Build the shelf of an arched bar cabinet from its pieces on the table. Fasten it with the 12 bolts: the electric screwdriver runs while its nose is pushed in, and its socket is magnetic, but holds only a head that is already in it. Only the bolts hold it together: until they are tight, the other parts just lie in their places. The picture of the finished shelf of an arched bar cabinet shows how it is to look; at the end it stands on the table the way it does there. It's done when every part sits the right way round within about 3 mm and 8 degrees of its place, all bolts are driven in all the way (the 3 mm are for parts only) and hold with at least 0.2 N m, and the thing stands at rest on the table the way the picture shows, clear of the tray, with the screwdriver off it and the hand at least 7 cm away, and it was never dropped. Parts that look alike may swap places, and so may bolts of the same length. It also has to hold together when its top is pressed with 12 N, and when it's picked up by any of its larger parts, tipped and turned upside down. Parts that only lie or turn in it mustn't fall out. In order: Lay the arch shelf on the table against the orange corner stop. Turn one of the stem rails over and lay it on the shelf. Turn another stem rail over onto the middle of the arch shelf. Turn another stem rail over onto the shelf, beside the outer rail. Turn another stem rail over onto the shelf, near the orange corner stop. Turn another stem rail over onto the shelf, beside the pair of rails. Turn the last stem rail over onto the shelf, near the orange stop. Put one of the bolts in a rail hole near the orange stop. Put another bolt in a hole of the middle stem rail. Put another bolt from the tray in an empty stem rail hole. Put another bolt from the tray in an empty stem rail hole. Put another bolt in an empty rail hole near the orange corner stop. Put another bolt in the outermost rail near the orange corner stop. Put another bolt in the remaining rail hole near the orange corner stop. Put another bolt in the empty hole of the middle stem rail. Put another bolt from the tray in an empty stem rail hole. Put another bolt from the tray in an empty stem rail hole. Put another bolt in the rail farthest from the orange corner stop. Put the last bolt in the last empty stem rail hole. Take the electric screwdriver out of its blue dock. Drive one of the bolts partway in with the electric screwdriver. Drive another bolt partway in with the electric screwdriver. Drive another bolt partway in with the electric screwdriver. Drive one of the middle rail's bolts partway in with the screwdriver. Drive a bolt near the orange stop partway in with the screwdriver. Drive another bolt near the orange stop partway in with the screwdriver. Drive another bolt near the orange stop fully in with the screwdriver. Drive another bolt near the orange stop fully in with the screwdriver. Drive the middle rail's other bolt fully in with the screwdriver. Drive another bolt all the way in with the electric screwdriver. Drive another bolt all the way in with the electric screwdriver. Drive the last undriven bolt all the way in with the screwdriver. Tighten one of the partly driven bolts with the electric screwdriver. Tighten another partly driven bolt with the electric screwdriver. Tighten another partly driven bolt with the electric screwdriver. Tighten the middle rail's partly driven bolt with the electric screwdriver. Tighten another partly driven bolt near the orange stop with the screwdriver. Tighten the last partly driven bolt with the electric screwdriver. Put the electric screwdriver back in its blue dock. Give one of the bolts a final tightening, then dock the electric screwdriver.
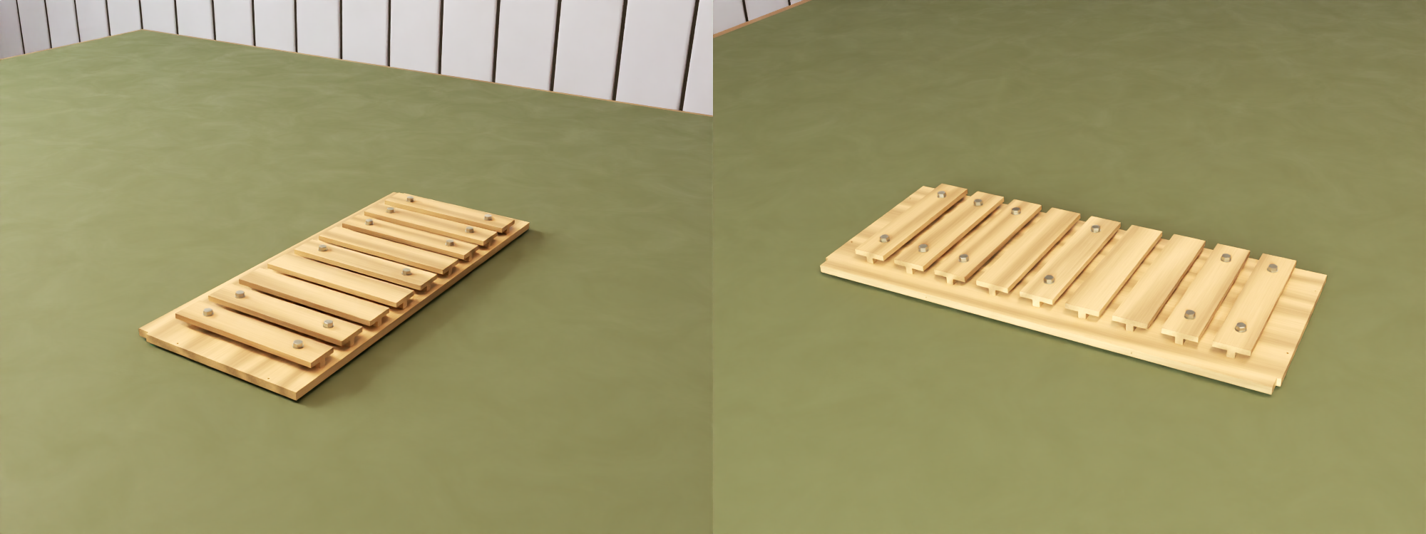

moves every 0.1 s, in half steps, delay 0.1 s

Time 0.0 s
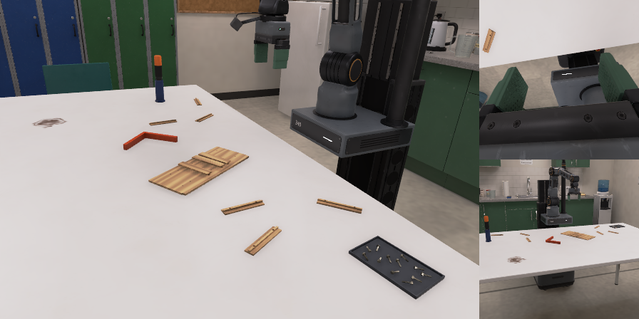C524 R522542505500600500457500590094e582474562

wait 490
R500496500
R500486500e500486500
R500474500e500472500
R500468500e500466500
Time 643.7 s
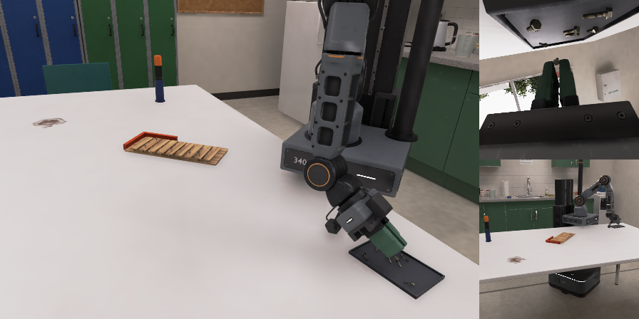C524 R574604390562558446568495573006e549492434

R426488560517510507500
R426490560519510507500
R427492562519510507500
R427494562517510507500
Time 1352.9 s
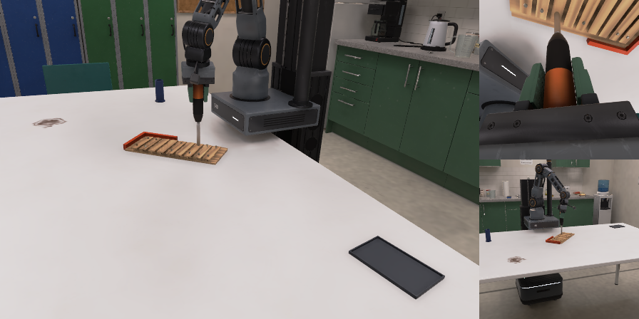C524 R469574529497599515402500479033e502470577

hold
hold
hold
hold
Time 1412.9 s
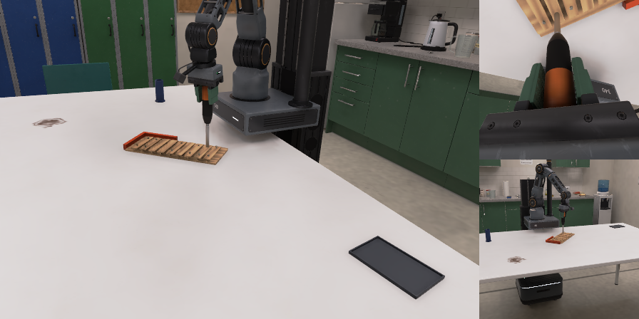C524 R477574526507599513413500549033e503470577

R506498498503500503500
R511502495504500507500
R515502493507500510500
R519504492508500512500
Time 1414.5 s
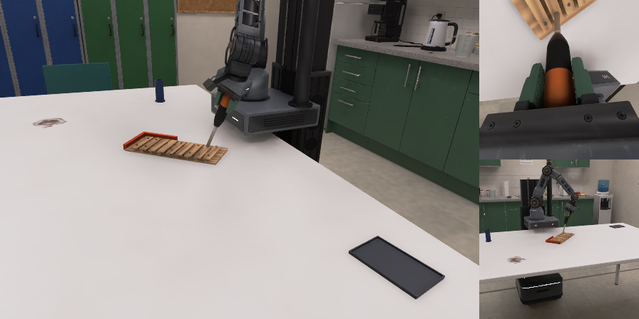C524 R492577518471590533421458545033e510474563

R508500498503500503500
R506496498502500501500
R502490499
R500486500
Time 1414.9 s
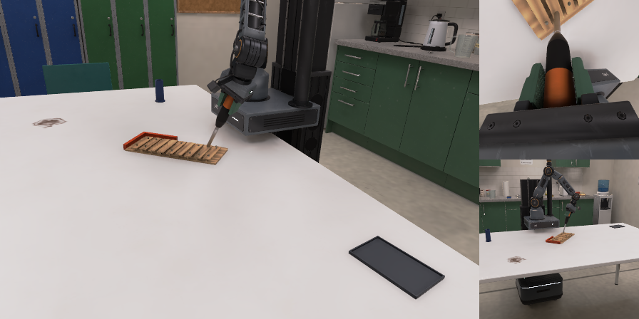C524 R493576518469589535422456544033e511474562

R500486500
R500486500
R498482501
R497476503499498496500
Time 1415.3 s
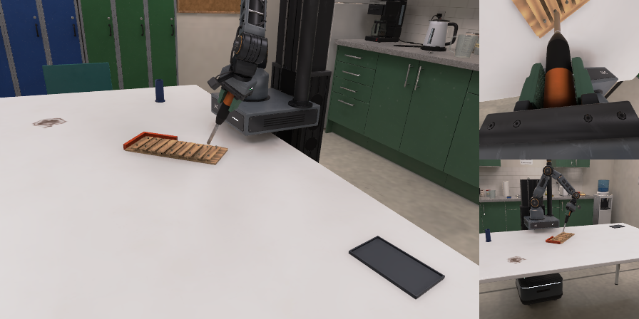C524 R493574518469589534422456544033e511473564

R495474506496494489500
R490476507493492483500
R485482511491488478500
R481484512490486474500
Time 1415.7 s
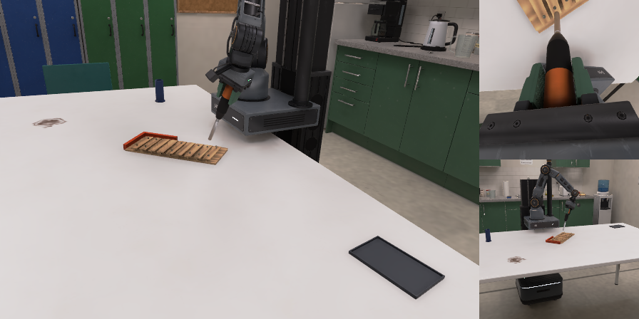C524 R491569519477593530416465541033e509470572

R479486513489484472500
R478488511487484471500
R480492508488486474500
R481494508492488480500
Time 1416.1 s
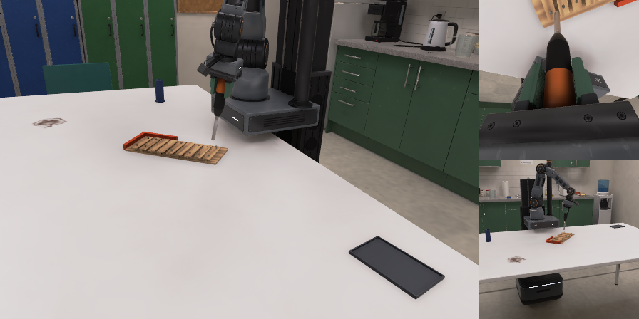C524 R487566521495598519406489533033e508469579

R487496504495492485500
R492498502497496490500
R496498501
hold
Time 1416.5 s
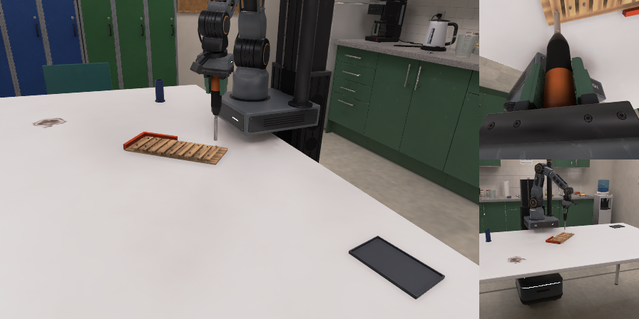C524 R484566522504599515404499528033e507468580

hold
hold
R500498500499500498500
hold
hold
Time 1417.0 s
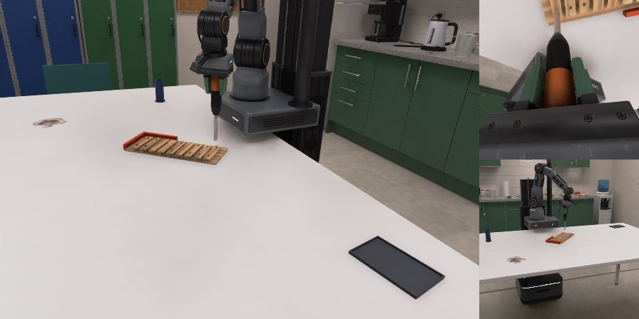C524 R484566522505599515404500528033e507468580

hold
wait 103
R501500502498502501500
R499502504498508501500
R500504506498516501500
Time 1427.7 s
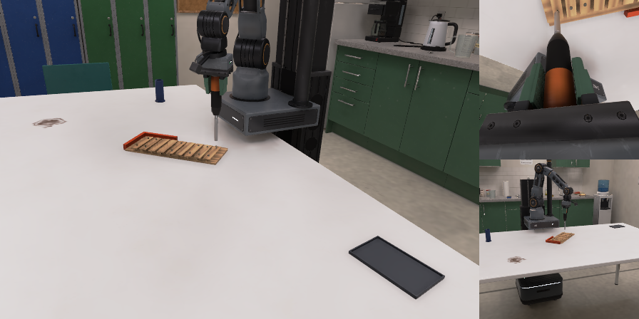C524 R484566523505599514405500531033e507468581

R500506508498520499500
R500506508498522499500
R500506508498522499500
R502506508498520501500
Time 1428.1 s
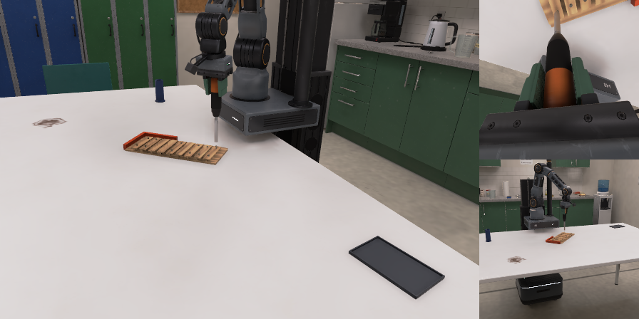C524 R484568524507599511411501546033e507468582

R502506508498520501500
R500506506496522499500
R499508504498518499500
R499508502
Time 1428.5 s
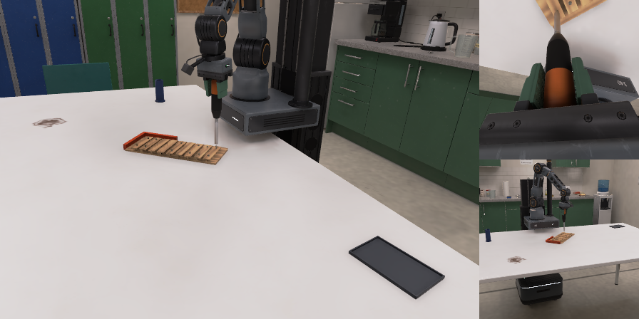C524 R484570526509599508419503558033e507468583

R500506500
hold
hold
R500500500
hold
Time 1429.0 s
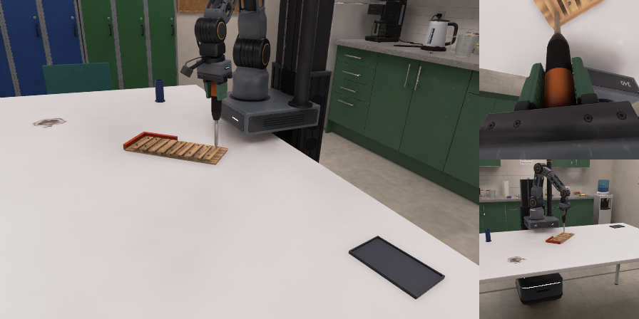C524 R484571526509599508419503559033e506468582

R500500500
R500500500
hold
R501500502
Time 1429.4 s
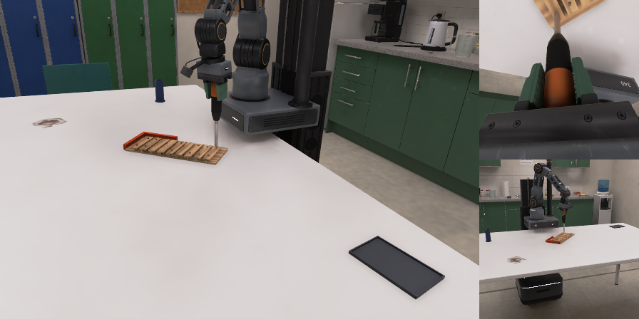C524 R485572526509599508419503559033e506468582

R501502502
hold
hold
hold
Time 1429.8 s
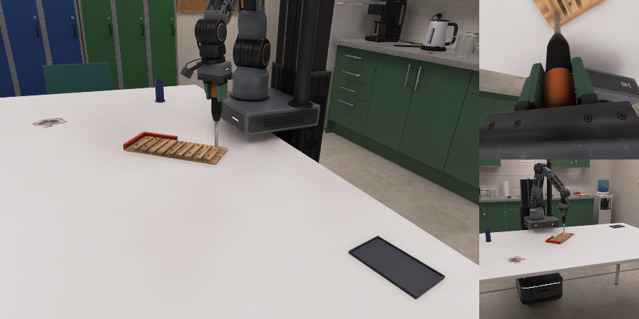C524 R485572526509599508419503559033e506468581

hold
hold
hold
hold
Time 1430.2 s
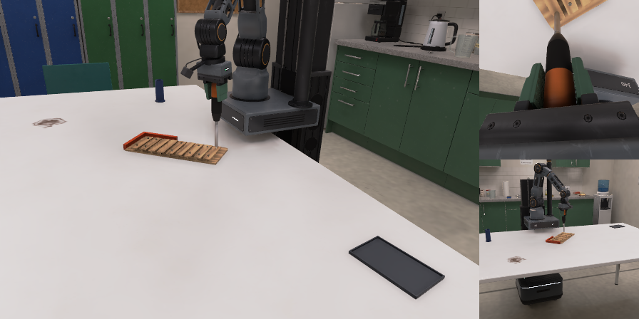C524 R485572526509599508419503559033e506468582

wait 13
R499498496502500499500
R500498492504500501500
R499498490506500500500
R499498490506502500500
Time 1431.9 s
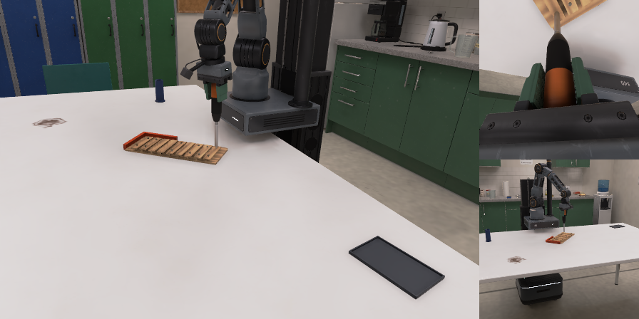C524 R485572524509599511419501559033e505469579

R500498494
R501498496
hold
R502498499
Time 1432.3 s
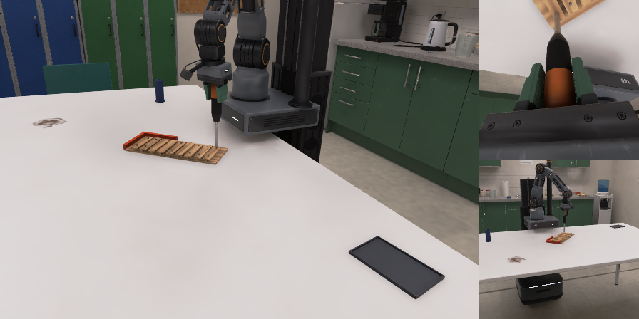C524 R485572523509599513420500559033e505469578

R501498502
hold
hold
R498498501
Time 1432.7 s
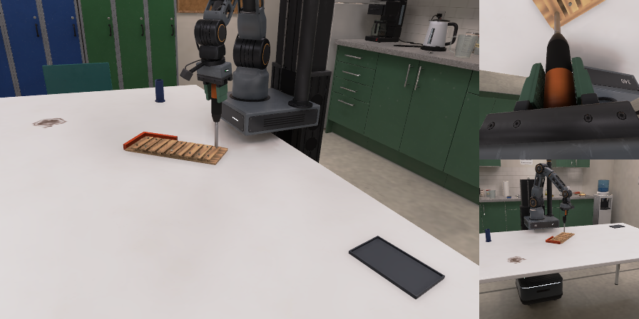C524 R485572524509599513420500559033e505469578

hold
R498498499
hold
R501498498
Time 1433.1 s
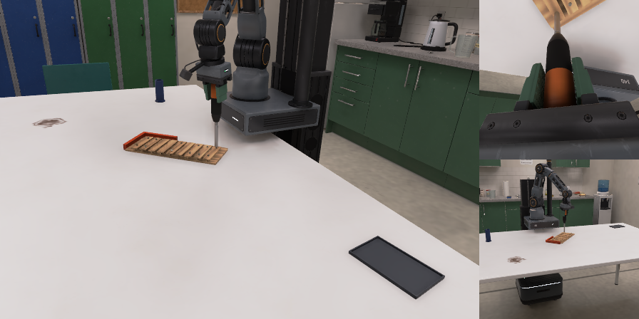C524 R484572523510599513420500559033e505469578

R502498499
R501498502
hold
hold
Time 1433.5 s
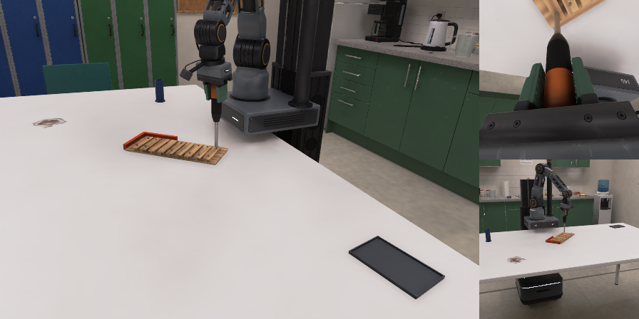C524 R485572524509599512420500559033e505469578

hold
hold
hold
hold
hold
hold
hold
hold
hold
hold
hold
hold
hold
hold
hold
hold
hold
hold
hold
R500500500
hold
hold
R500502500
hold
R500498500
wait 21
R500500500
R500502500
R500504500
hold
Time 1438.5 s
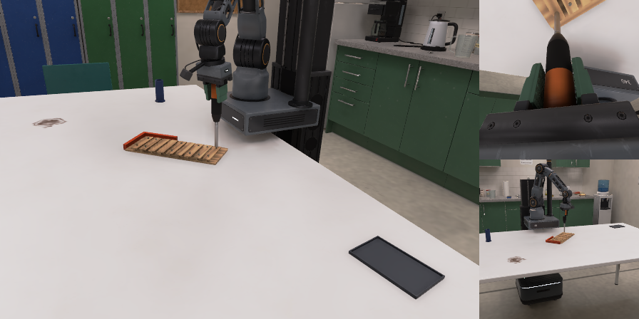C524 R485572523509599513420500559033e505469578

R500506500
hold
R500508500
hold
hold
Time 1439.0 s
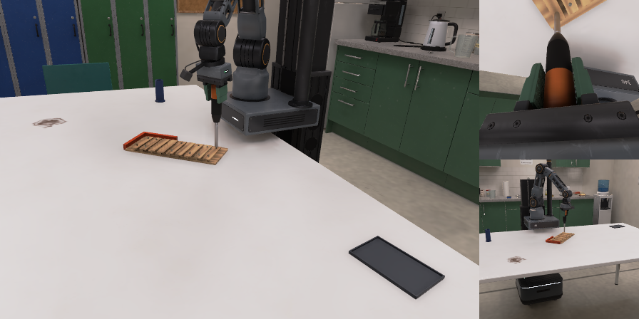C524 R485573523509599513420500559033e505469577

hold
hold
hold
hold
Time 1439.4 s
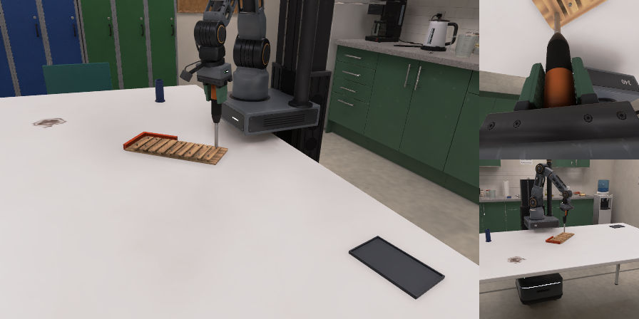C524 R485573523509599513420500559033e505469577

hold
hold
hold
hold
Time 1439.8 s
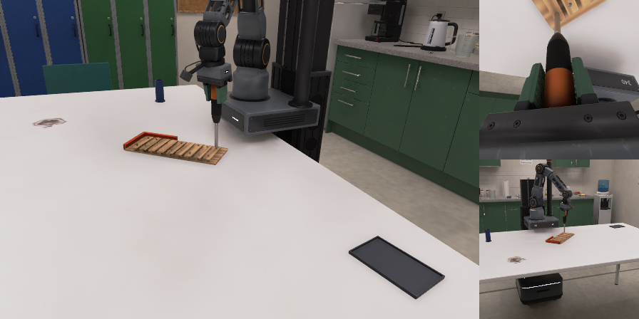C524 R485573523509599513419500559033e505469577

hold
hold
hold
hold
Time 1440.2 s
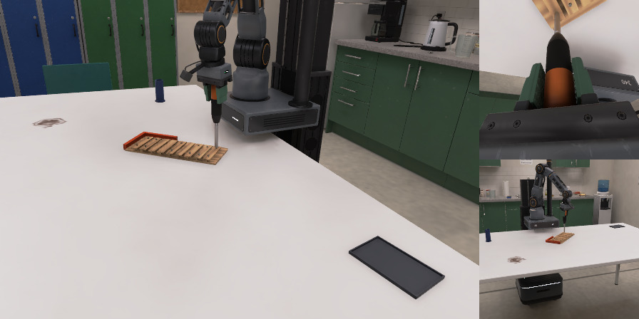C524 R485573523509599513420500559033e505469577

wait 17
R500502500
R500498500
R500496500
R500496500
